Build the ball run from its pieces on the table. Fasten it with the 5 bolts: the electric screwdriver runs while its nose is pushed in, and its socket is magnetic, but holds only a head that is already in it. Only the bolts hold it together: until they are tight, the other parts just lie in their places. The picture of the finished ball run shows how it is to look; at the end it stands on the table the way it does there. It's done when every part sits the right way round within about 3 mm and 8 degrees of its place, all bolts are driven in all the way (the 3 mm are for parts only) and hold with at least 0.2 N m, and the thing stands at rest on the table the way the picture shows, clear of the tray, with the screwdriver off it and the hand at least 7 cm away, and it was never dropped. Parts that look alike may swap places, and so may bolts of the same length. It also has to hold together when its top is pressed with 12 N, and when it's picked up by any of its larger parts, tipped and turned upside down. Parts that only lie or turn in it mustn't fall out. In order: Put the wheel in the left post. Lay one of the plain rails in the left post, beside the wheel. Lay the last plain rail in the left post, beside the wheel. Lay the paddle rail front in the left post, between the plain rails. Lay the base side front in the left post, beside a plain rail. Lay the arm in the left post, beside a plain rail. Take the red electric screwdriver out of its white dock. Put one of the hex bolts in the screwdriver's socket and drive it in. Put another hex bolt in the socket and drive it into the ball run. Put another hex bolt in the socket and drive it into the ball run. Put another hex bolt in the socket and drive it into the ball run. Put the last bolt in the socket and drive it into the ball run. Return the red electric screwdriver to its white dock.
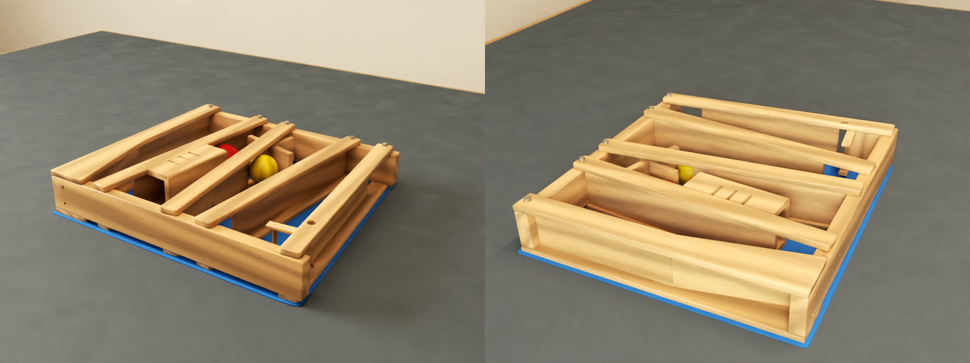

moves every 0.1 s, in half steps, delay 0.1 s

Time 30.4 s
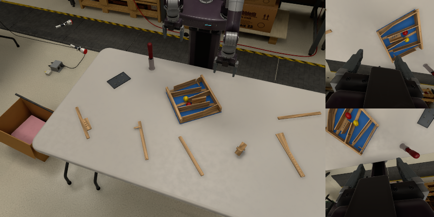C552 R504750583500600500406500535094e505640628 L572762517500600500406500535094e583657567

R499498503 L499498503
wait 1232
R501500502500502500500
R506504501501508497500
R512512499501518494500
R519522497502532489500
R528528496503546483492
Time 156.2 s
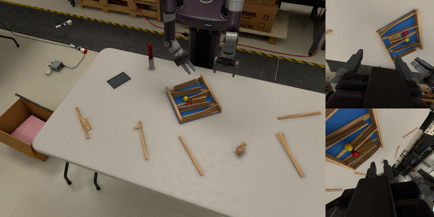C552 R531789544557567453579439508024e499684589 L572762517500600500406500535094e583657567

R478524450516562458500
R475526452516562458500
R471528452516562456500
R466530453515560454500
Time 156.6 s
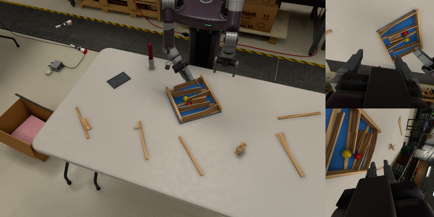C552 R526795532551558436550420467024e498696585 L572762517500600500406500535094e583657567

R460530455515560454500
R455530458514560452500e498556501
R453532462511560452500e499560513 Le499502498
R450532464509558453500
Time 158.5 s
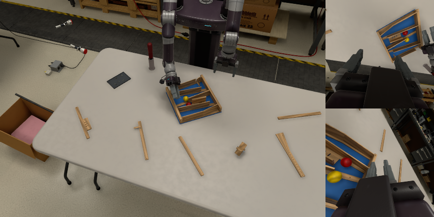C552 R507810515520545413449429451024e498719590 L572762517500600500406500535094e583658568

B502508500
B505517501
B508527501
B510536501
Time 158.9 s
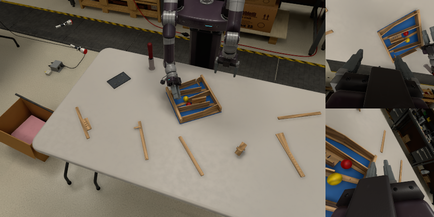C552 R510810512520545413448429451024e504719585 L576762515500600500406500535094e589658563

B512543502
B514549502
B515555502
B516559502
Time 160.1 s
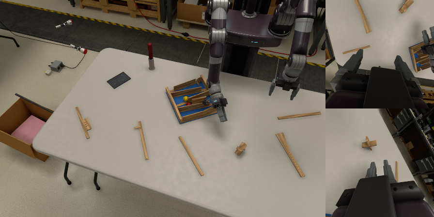C552 R578810466522546414450429450024e569719539 L643762469500600500405500533094e655658519

B512542501
B509534502
B507526502
B505518501
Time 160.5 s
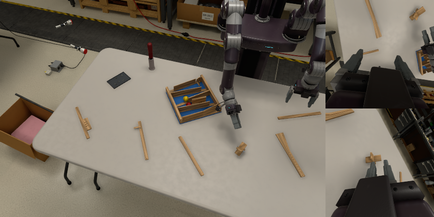C552 R593810455522546414450429450024e583719529 L658762459500600500405500532094e668657510

hold
hold
hold
hold
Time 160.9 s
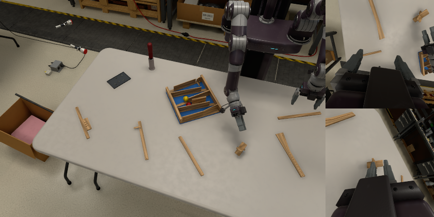C552 R595810454522545414450429450024e584719528 L661762458500600500405500532094e670657509

hold
hold
hold
hold
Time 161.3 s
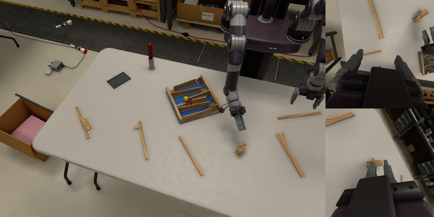C552 R595810454522545414450429450024e584719528 L661762458500600500405500532094e670658508

hold
hold
hold
hold
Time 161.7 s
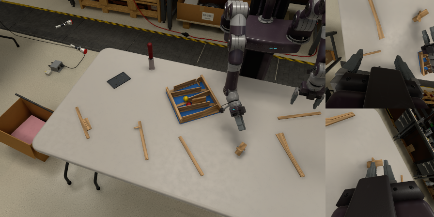C552 R595810454522545414450429450024e584719528 L661762458500600500405500532094e670658509

R499502503
R497508502
R494518502e498524508
R491528504500502500500
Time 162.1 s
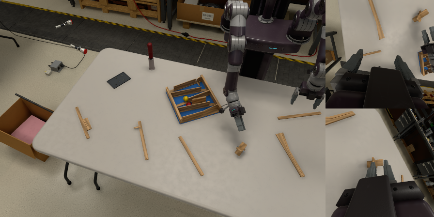C552 R595812454522545414450429450024e584720528 L661762458500600500405500532094e670658509

R489534505500504500500e498542516
R489536505 Le498496494
R492532506500502500500e498542518
R492520503
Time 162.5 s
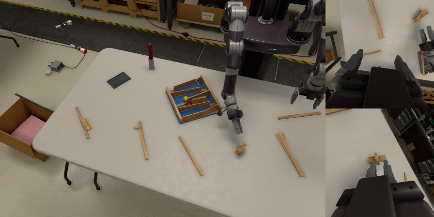C552 R593819454521545413449429451024e584729531 L661762458500600500405500532094e670658509

R494516506500502500500
Re501512509
R499502503
Re501508509
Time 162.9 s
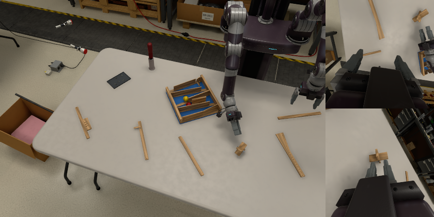C552 R592822454520545413448429451024e583733534 L661762458500600500405500532094e670658509

hold
hold
hold
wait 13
R501502497
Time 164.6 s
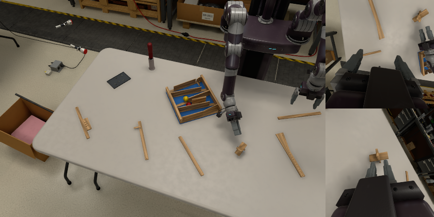C552 R592823454520545413448429451024e584734535 L661762458500600500405500532094e670658509

R501508490
R502514484
R504520478
R504522471
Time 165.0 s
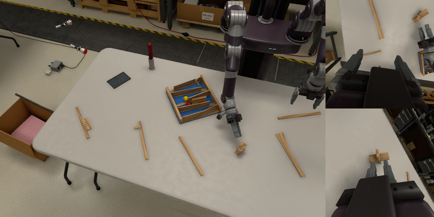C552 R592825451520545413448429451024e584737534 L661762458500600500405500532094e670658509

R505524468501502502503
R506520472
R506514479498500501496
R504508488
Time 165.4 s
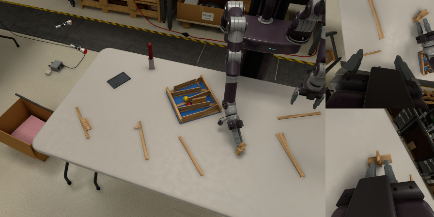C552 R594831443519545413449429452023e585747533 L661762458500600500405500532094e670658509

R501502494500500500496
R501500497
hold
R500500500
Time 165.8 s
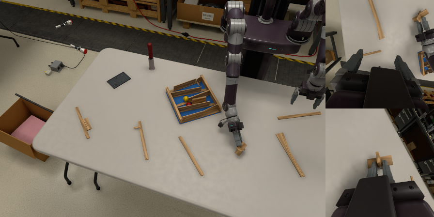C552 R594832442519545413449429452019e586749533 L661762458500600500405500532094e670658509

R500498500500500500496
hold
R501498502500500500496
R499498503
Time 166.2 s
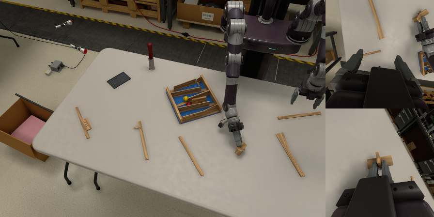C552 R594832442519546413449429451011e586749533 L661762458500600500405500532094e670658509

R499498503500500500497
hold
R499498503500500500497
hold
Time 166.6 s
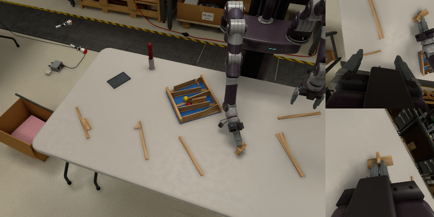C552 R594832442519546413449429451007e586749533 L661762458500600500405500532094e670658509

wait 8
R501494502
R501490502
R501478502
R499468503498498501500
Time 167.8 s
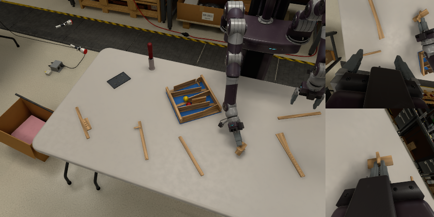C552 R594831442519546413449429451007e586747532 L661762458500600500405500532094e670658509

R502460506498492508500
R502460511498484518500
R503464515496474529500
R503474519493462540500
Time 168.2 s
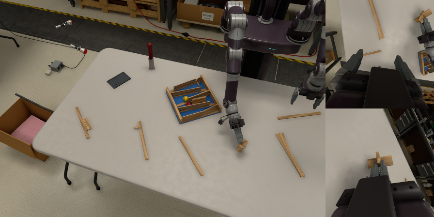C552 R594824443521546414457425449007e585739532 L661762458500600500405500532094e670658509

R507484524492452549500
R507490529489448553500
R503494534489446553500
R504494535488442551500
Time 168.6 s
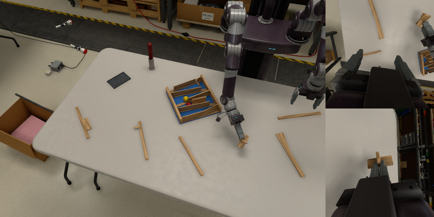C552 R596820449533552421509415448007e581731532 L661762458500600500405500532094e670658509

R504494538486440550500
R503494541484440549500
R501494545484440544500
R499494549483436543500
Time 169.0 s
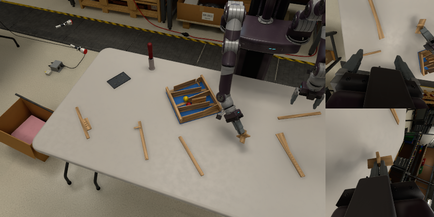C552 R596819457545559433559424473007e577726533 L661762458500600500405500532094e670658509

R497494550482436541500
R498494552482434538500e482486509
R496494555480432535500
R493490558479432533500
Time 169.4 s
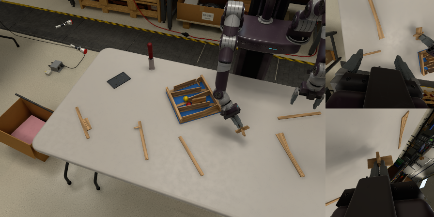C552 R596818467554565447581442511007e575723535 L661762458500600500405500532094e670658509

R489490560478432529500
R489488563479430526500
R487488564477428523500
R484488566477426520500
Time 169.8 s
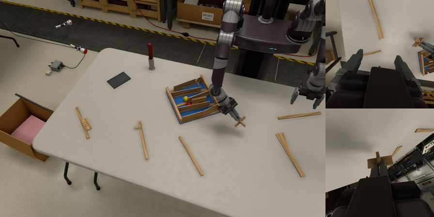C552 R594816481562572467570469565007e570717537 L661762458500600500405500532094e670658509

R479486567478426517500
R478484568476426514500e481478496
R479484562479434509500e477472484 Le500504500
R481486554483440507500e478472478
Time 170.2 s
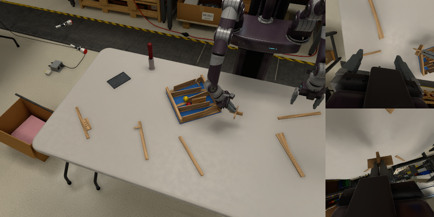C552 R590813495565575488528491596007e566712537 L661762458500600500405500532094e670657508

R484490542486454504500e483480482 Le499506503
R489490524492470503500
R497496517498484501500e495494489
R499494506498494501500
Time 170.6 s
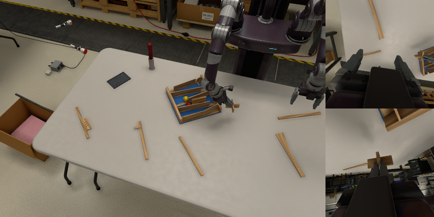C552 R587812502564577501499499600007e564708535 L661762458500600500405500532094e670658509

hold
R499500503e496498491
Le499506503
hold
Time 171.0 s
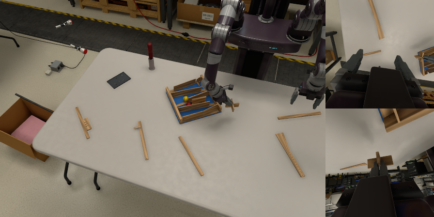C552 R587811502564577501498500600007e563707533 L661762458500600500405500532094e670657508

hold
hold
hold
R501498502 B500499500
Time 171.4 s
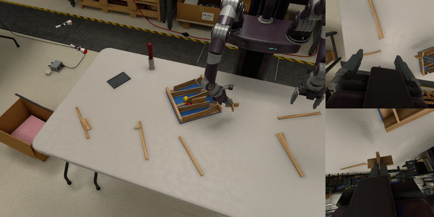C552 R587811503564577501498500600007e563707534 L661762458500600500405500532094e670658509

B500493500
B500482500
B500470500
B500460500
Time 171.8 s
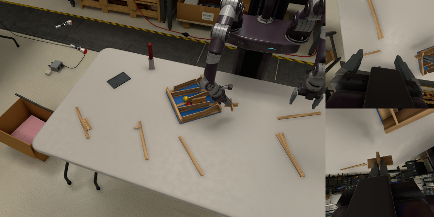C552 R583811504564577502498500600007e556707536 L657763459499600501405499532094e663658511

B500451500
B501443500
B501439500
B500436500
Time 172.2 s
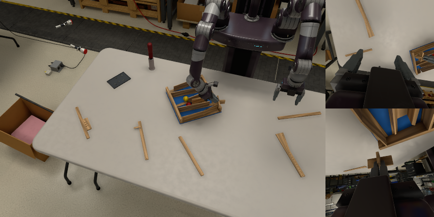C552 R564811510564577501498500600007e540707541 L638762466500600500405500532094e647658516

B500434500
B500436500
B500439500
B501443501
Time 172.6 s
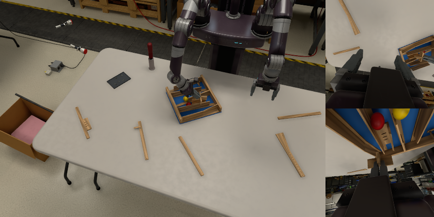C552 R537811519564577501498500600007e514707550 L611762475500600500405500532094e621658525

B501451501
B500460500
B500470500
B500481500
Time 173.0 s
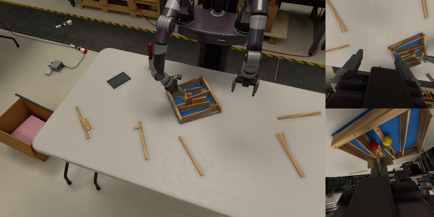C552 R514812526564577501498500600007e490707558 L588762482500600500405500532094e597658533

hold
hold
hold
hold
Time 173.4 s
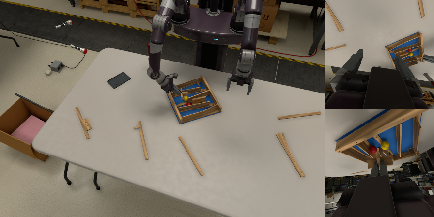C552 R512811527564577501498500600007e488707558 L586762483500600500405500532094e595658534

hold
hold
hold
hold
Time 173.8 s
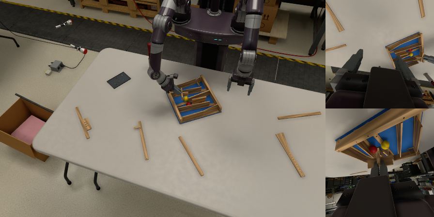C552 R512811527564577501498500600007e488707559 L586762483500600500405500532094e595658534

hold
hold
hold
hold
